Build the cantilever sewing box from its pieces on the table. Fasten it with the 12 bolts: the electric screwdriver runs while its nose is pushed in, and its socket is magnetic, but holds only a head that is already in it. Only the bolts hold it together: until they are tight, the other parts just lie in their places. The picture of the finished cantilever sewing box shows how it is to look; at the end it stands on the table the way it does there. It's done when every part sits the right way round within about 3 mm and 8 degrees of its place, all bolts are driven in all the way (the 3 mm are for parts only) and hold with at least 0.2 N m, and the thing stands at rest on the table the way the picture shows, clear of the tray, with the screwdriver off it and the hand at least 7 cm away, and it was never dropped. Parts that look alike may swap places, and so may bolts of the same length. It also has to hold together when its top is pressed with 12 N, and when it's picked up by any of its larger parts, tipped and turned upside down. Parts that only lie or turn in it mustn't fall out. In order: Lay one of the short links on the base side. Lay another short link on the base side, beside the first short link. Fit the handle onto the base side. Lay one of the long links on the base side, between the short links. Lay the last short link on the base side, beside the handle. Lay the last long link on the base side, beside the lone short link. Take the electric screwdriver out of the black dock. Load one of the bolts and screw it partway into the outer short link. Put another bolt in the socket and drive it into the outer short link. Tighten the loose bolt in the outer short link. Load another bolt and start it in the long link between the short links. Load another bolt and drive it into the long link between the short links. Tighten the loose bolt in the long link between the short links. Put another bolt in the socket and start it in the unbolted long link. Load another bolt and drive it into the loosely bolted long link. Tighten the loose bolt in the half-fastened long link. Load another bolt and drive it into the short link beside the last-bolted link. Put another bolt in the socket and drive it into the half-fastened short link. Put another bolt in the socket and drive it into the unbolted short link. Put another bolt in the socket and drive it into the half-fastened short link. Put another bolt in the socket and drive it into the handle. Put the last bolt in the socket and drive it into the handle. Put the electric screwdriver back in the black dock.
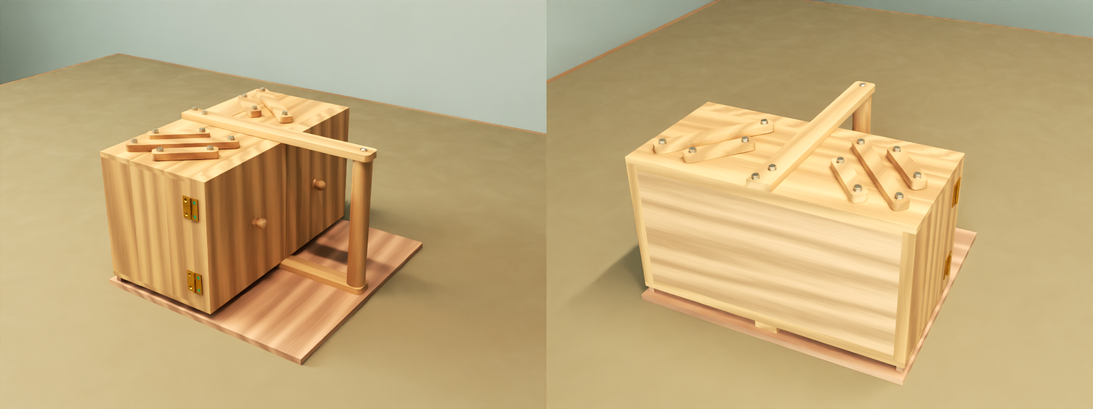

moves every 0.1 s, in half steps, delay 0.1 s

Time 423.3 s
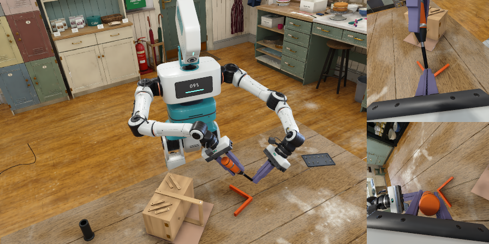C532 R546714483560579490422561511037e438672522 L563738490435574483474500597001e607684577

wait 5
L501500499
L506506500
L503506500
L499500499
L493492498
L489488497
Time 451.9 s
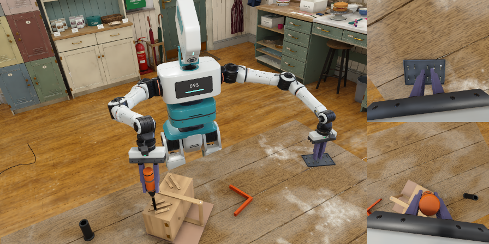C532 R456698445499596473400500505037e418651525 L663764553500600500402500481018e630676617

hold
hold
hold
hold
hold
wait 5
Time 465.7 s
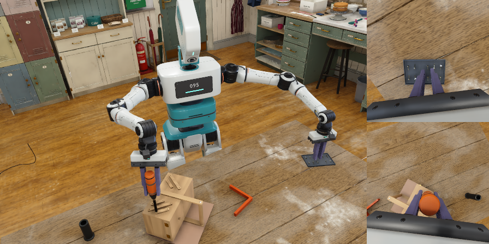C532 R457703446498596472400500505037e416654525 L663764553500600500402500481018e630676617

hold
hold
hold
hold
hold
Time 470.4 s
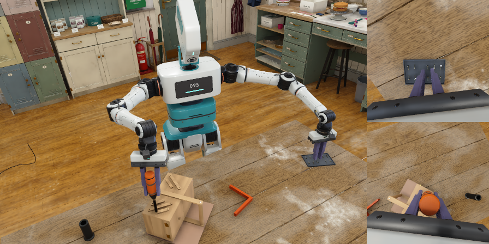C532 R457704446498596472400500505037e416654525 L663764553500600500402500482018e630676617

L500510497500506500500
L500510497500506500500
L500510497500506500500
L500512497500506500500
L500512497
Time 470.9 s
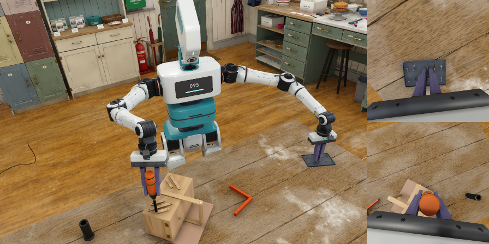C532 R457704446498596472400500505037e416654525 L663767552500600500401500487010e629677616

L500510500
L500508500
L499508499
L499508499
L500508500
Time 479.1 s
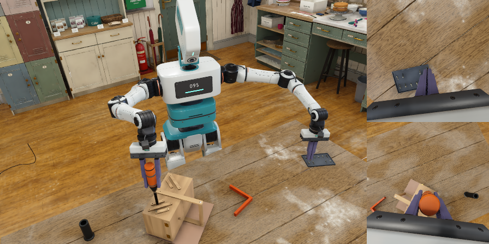C532 R461691448502597475400504505037e420648525 L644757545494600494400494506002e631674620

R588472542514500480500 L402486462490528509500
R595484547515500478500 L402486462488528511500
R598490550515500478500 L402486462487528509500
R596492551515500478500 L402486459487526509500
R593494551517500480500 L400484457488526508500e496500477
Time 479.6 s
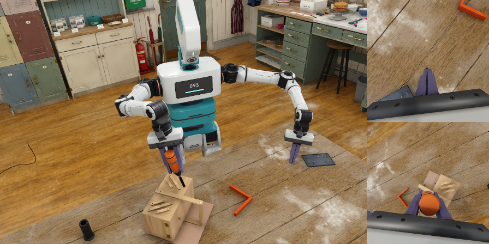C532 R487686461521597489403522507037e428647524 L617753533484598486406489533002e630675618

R592498549517500480500 L400482460487528506500
R592502549517500477500 L403480463484526506500
R593508551517498477500 L403482463484526506500
R592516549518498478500 L402482462484526506500
R592528544520500477500 L400480463484526506500
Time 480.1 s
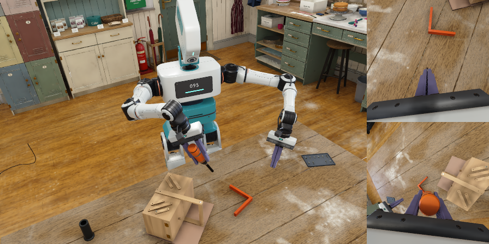C532 R512688475541591506409540512037e436653522 L589748523474594478418491557002e628677610

R583540539521500476500 L403480463484526503500
R572556535521498476500 L408482466484524503500
R558570532520498477500 L420484470486520505500
R545578527517500480500 L436488476487516503500e488502471
R536574522514500482500 L451490482490512501500
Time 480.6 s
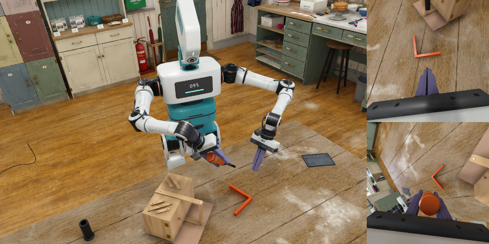C532 R531705484559578522419555521037e440669521 L566744514466590472432498574002e624679600

R531568520514500485500 L467492487493508501500
R531556520509500489500 L479494492496504501500
R528542523505500493500 L492498497499502501500
R523528523
R516518518
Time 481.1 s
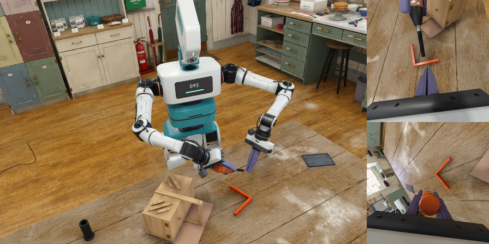C532 R539720490565570528424560525037e441680523 L561742512465589470436500577002e623679598

R509510510
R504504504
hold
hold
hold
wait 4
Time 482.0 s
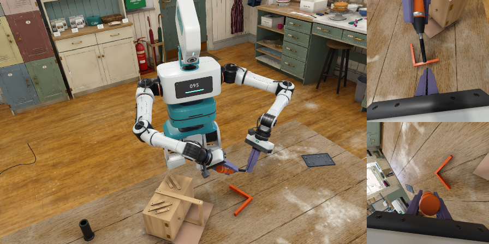C532 R541721491565570528424560525037e441681523 L561742512465589470436500576002e623679598

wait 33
L499496499
L496490493
L494486487
L492488488
L491490492
L492488494
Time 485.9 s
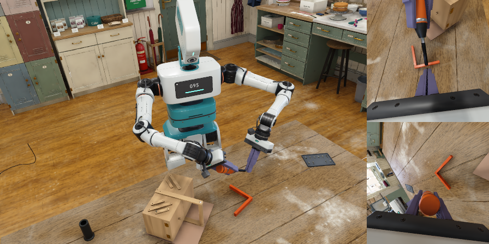C532 R541721491565570528424560525037e441681523 L560740509464589470436500577002e622679595

L493490495
L493494495
L493496495
hold
hold
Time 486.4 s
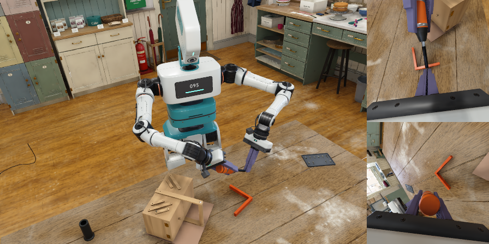C532 R540721491565571528424560525037e441681523 L558738508465589471435500576002e621678593

R503500503501498499500
hold
hold
hold
R501500504500500500500
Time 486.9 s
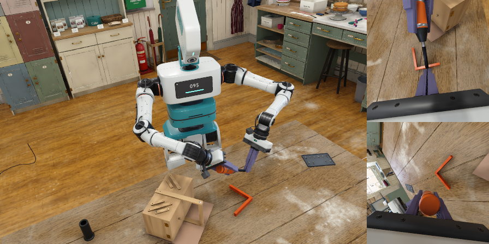C532 R540721491565570529424560525037e442681523 L558738508465589470435500576002e621678593

hold
hold
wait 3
L496496498
L493494495
L489492491
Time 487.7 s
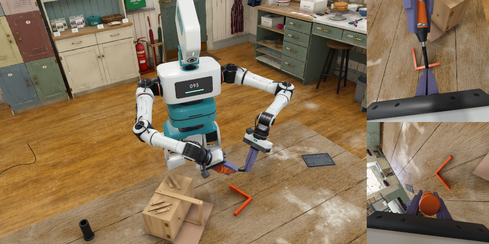C532 R540721491565570528424560525037e441681523 L558738508465589471435500576002e621678593

R503500503 L486492491
hold
L499496501
L504500504
L501500504
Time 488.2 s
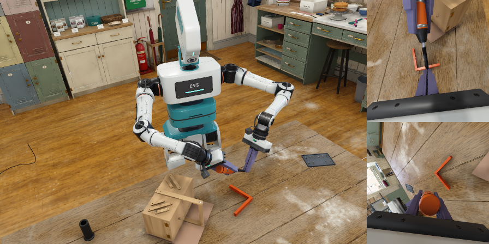C532 R540721491565570529424560525037e442681523 L558738508465589470436500576002e621678593

hold
hold
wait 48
L499502499500500500518
hold
L497500500
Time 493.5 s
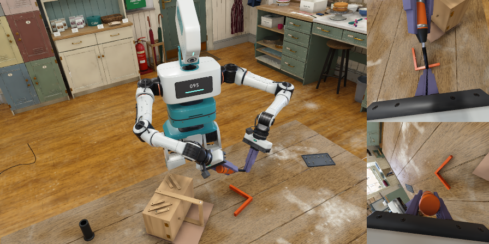C532 R540721491565571528424560525037e442681523 L558738508465589471435500576002e621678593

hold
hold
hold
L509502508
L523506520
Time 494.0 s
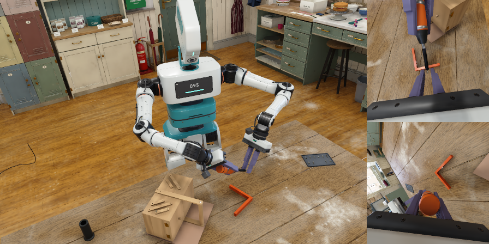C532 R541721491565570529424560525037e442681523 L558738509465589470435500576020e621678594

L538506528503492503500
L554506530510478505500
R493488498497500503500 L558506529518466508500
R484470491494502508500 L555508526521456511500
R470448481488502513500 L553508523522452510500
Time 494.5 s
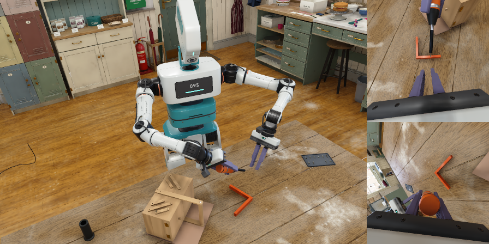C532 R539719490563573527423558524037e441679523 L572740516466590472419488558020e626677604

R457428476483500517500 L547506523522450510500
R444426467479500521500 L548506521522450510500
R430438458479500524500 L550510520521450508500
R419454451480500526500 L551510519521448508500
R411468448479500527500 L550508520521448508500
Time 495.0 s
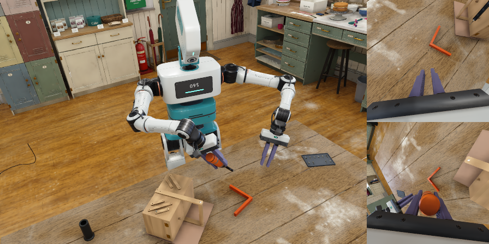C532 R522702480546588512412545515037e437663521 L586743521471592475404472509020e628676611

R407476446477500526500 L551508521519450507500e506486519
R405482445479500524500 L550510520519450507500
R403484445480500523500 L550508520519448507500
R404488446482500524500 L550508520519448507500
R403484445482500524500 L551506519518448505500
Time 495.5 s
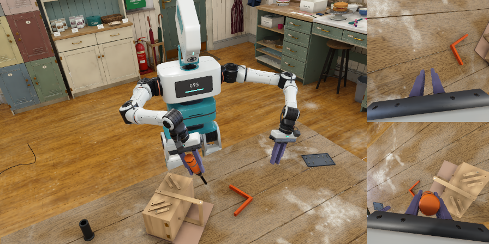C532 R496698465524597493403525507037e430654522 L600745527475595479415468458020e630674615

R403484445482500524500 L550506520518448505500
R407480446482500524500 L550506520515446505503
R412476450482500524500 L549506518515446505500
R426482459486500520500 L550506520517448504500
R445500468489500515500 L550508520515448502500
